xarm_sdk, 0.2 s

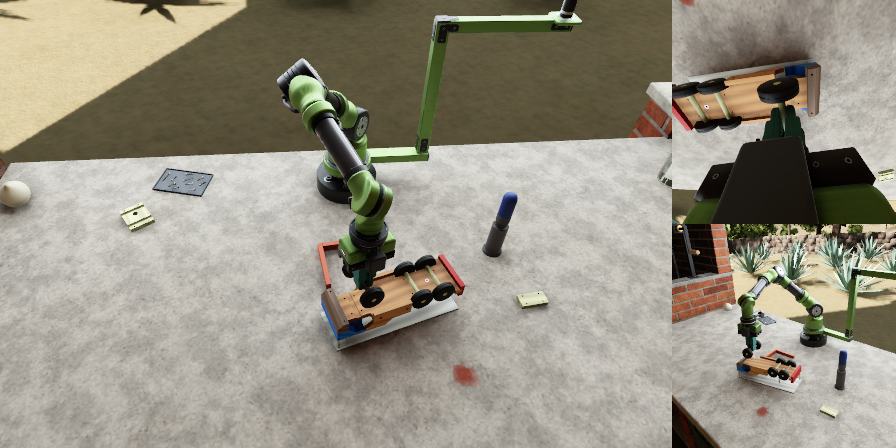R 475 -12 923, -1 -1 -100, 34 -94 1, 9. Camera 1060 -115 1685, -70 6 -71, 7 100 1
arm.set_servo_cartesian([474.7, -11.6, 923.2, 179.5, 1.1, 20.2])
arm.set_gripper_position(78)

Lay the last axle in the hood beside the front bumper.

arm.set_servo_cartesian([475.0, -26.0, 896.5, 180.0, 0.4, 17.8])
arm.set_gripper_position(0)
